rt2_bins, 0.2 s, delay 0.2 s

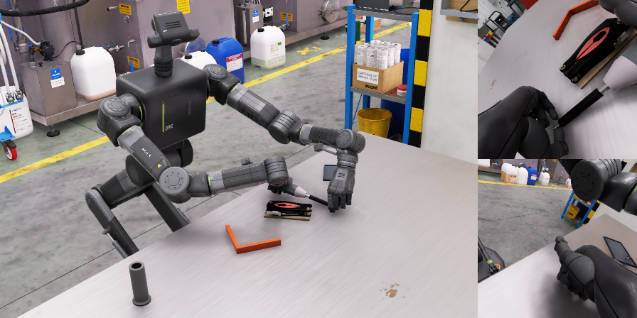R 454 82 -2, -30 1 -95, -38 92 13, 0, tips 55 100 78, 21 41 78, 5 39 78, -11 37 77, -29 51 80. L 675 147 -3, 0 0 -100, -33 94 0, 6, tips 17 -32 107, 18 -62 108, 6 -43 74, -10 -40 66, -21 -39 60. Base. Camera 1614 -1186 973, -64 63 -44, 72 70 -5

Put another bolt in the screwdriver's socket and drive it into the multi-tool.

0 123 126 134 128 128 128 255 128 128 128 128 128 128 128 128 128 128 128 128 128 128 128 128 128 128 128 128 128 240 128 128 128 128 128 128 128 128 128 128 128 128 128 128 128 128 128 128
